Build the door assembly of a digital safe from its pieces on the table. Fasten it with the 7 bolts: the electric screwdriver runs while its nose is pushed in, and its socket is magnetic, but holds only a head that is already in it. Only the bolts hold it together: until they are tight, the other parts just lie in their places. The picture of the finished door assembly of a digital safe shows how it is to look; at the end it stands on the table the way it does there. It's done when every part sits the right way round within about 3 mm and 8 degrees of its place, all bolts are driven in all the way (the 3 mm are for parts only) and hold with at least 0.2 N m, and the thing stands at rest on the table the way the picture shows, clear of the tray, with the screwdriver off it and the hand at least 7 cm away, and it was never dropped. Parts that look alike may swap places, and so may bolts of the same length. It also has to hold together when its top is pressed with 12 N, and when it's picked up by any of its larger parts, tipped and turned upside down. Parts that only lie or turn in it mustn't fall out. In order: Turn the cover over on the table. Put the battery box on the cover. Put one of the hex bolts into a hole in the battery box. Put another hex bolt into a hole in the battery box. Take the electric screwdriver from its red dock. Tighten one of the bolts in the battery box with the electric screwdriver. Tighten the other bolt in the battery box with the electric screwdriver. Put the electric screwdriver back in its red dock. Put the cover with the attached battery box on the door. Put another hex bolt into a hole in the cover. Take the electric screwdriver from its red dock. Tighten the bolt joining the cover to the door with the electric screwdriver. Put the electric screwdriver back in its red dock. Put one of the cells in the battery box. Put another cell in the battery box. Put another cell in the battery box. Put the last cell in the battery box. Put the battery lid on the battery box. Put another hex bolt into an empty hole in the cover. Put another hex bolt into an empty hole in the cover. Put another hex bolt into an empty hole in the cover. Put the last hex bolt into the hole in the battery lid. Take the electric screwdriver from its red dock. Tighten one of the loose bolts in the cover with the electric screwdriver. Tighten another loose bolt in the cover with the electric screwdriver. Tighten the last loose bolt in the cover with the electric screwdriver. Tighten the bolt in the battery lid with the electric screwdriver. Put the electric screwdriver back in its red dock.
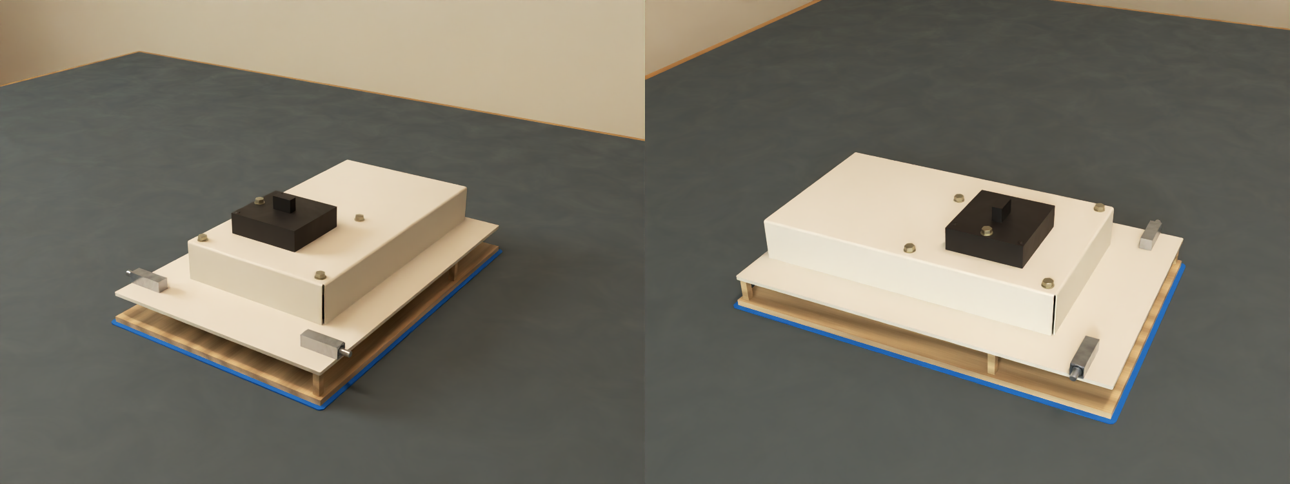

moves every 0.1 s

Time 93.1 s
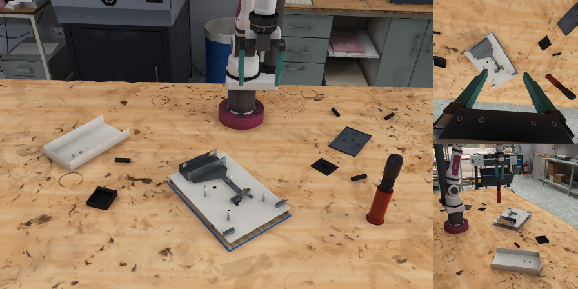C536 R531623478500600500600500496080

hold
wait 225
R495503498500501500500
R488507496499502500500
R479513494498504500500
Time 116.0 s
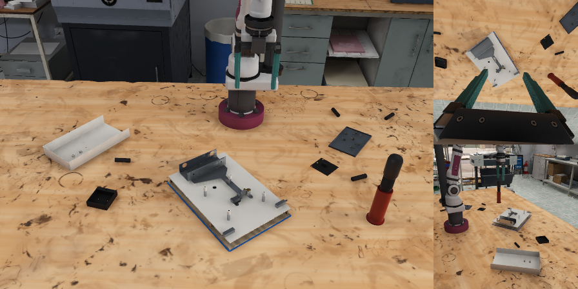C536 R528626477500600499600500493080

R471517492498505500500
R465521491498506500500
R460523490497506500500
R458524491497507500500
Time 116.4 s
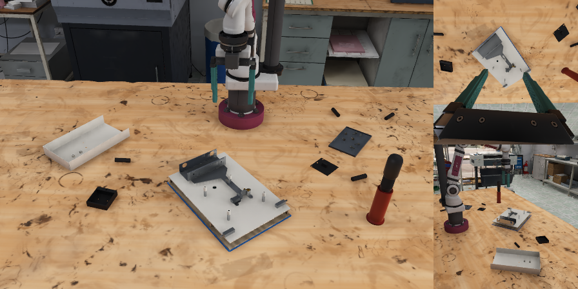C536 R514634473501600496599499486080

R458523493497507501460
R457523496497507502460
R455523498497507502460
R456522500497507501460
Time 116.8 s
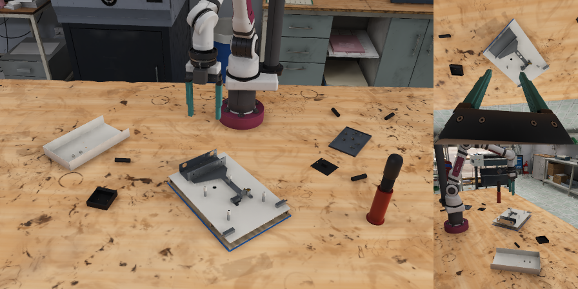C536 R496644472500600493597498476063

R458522501497506501473
R458522503497506502500
R457521505497507503500
R457520507498507502500
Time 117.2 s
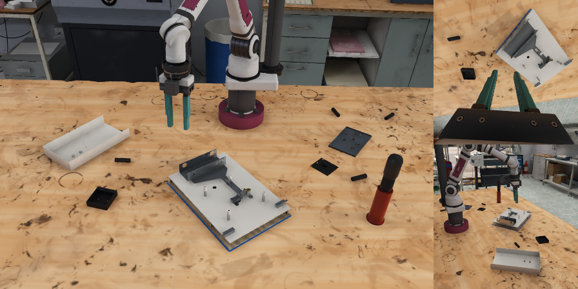C536 R475654474498599488594498466036

R456520508498506502500
R456521509498506502500
R456521511498506503500
R457521513498506503500
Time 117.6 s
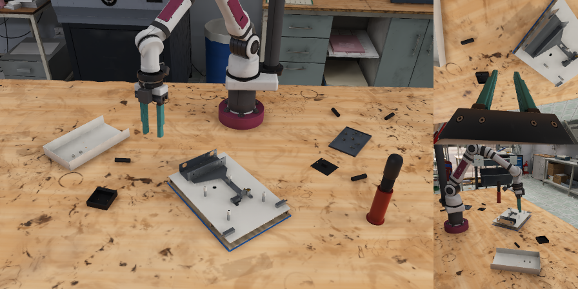C536 R457663478496599486591498458036

R457521515498506502500
R458521515498506502500
R459520516498506503500
R460520517498506503500
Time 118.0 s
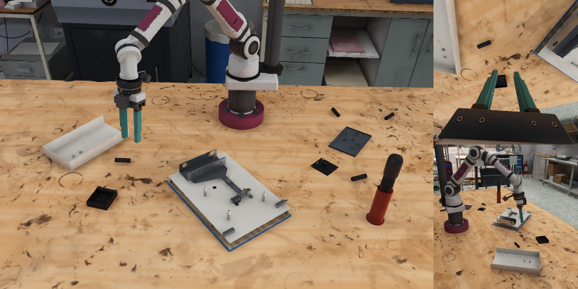C536 R439672485493598484587498450036

R461520519498506503500
R461519522498506503500
R461518524499506502500
R461518525499505502500
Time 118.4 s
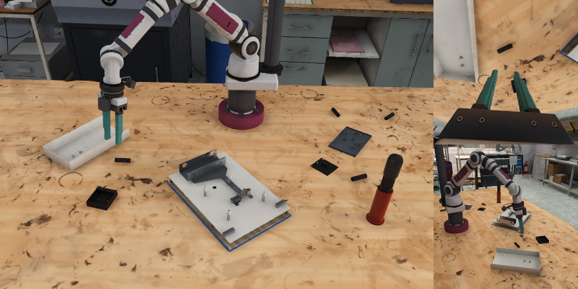C536 R423680495490598482582498443036

R463518526499505503500
R466517525499505503500
R468514524499505503500
R476511519500504502500
